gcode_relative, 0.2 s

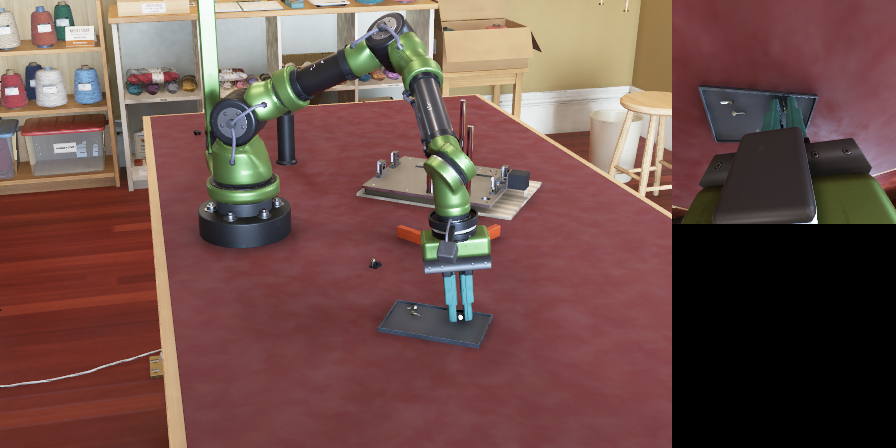R 262 -427 16, 10 -3 -99, 96 -25 10, 11. Camera -162 -1522 617, 20 91 -37, 98 -22 -1

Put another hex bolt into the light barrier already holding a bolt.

G91 G1 X0.0 Y0.0 Z0.0 A0.0 B0.0 C0.0 S10.2
